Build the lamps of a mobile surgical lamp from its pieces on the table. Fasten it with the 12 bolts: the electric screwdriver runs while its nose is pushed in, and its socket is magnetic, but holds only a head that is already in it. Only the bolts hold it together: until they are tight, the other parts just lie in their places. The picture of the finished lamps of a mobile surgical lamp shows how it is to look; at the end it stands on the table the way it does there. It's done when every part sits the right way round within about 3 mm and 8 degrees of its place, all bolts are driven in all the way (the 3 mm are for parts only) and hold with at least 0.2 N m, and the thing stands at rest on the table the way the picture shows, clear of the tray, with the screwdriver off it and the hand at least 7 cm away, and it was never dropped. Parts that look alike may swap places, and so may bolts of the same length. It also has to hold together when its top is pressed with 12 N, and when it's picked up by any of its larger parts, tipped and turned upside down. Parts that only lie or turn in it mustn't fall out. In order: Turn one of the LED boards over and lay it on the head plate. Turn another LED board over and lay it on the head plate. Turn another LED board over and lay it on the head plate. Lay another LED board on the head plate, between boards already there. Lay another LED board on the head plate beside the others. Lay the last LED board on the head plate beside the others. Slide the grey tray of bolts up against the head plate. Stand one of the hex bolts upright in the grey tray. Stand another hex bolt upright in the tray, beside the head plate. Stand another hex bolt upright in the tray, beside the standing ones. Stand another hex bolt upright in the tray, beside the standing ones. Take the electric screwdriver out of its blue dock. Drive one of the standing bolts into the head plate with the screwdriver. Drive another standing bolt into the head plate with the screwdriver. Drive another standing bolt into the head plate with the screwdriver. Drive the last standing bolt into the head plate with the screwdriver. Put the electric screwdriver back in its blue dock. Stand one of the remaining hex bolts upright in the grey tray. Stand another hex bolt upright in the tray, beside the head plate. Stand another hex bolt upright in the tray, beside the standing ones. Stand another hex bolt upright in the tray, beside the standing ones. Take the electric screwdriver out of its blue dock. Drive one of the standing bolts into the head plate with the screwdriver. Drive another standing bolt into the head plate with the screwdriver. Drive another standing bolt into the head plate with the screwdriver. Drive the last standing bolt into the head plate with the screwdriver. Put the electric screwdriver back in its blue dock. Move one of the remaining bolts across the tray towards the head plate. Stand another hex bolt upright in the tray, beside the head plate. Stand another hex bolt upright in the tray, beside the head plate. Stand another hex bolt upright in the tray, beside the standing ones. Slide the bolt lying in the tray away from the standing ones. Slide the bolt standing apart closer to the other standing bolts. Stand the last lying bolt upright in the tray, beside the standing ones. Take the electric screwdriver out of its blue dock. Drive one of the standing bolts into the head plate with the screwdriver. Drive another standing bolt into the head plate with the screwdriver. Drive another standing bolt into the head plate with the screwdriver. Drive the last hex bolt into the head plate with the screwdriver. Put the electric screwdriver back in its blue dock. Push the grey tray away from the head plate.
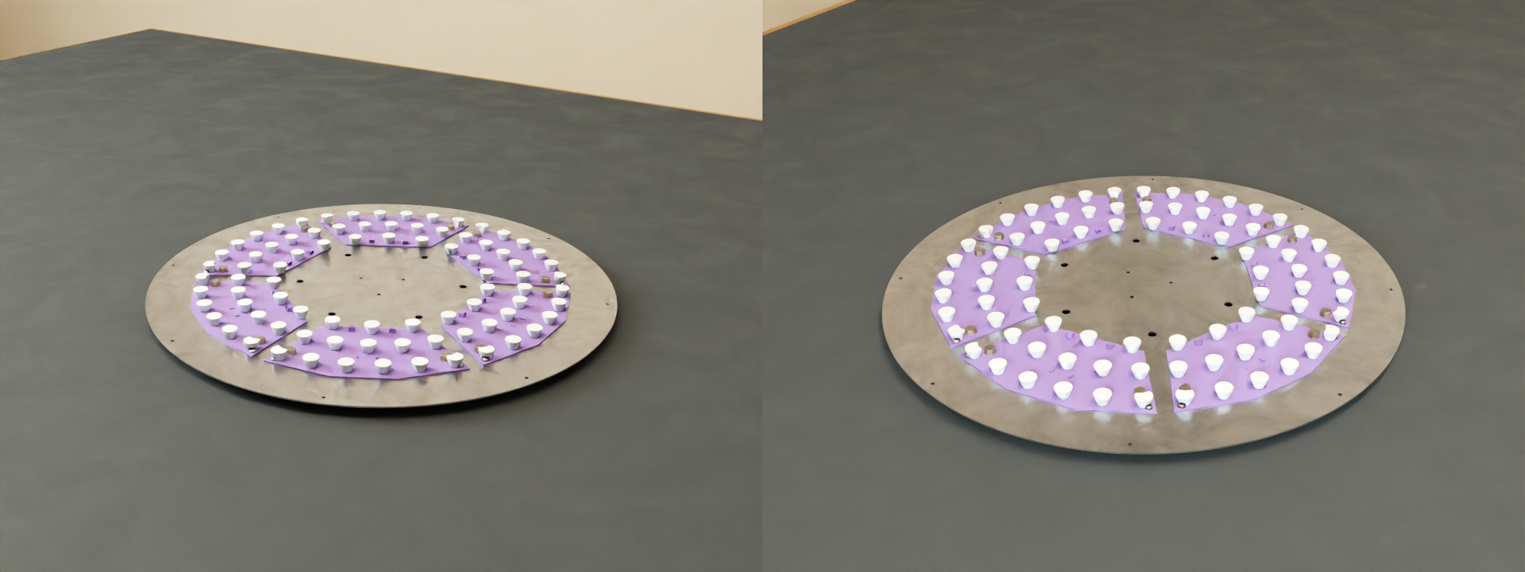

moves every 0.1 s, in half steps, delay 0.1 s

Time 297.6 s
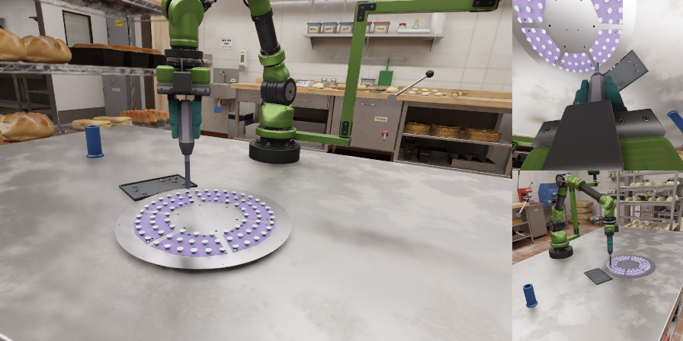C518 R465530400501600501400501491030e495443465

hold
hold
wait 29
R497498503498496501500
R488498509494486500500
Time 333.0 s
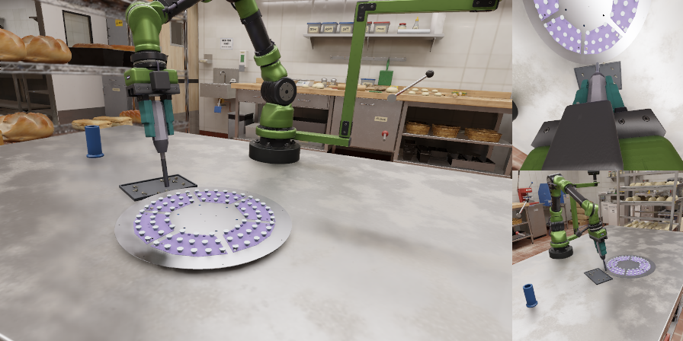C518 R449533409514598485426500433030e484444474

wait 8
R498500501
R497502503
R495504505
R497506503
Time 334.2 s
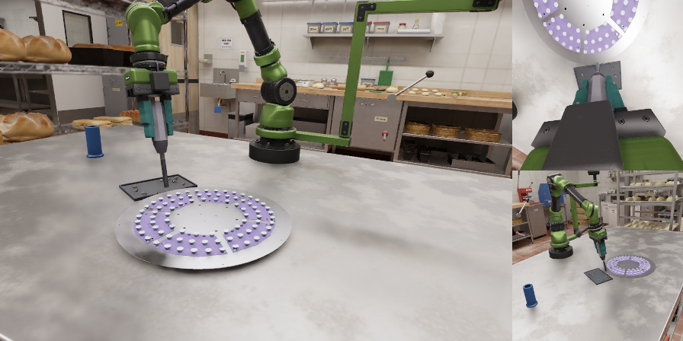C518 R449534409514598485426500433030e484444474

R498506499
R501506498
R502506499
R502504499
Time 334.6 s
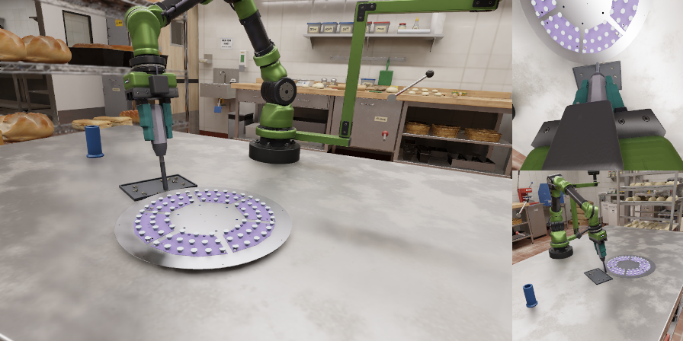C518 R449535409514598485426500433030e483445473

R500498500
hold
hold
hold
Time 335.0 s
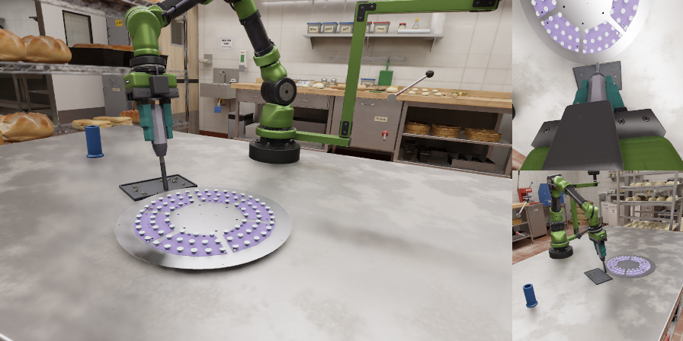C518 R449535409514598485426500433030e483445473

hold
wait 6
R501500502
R501500504
R501502504
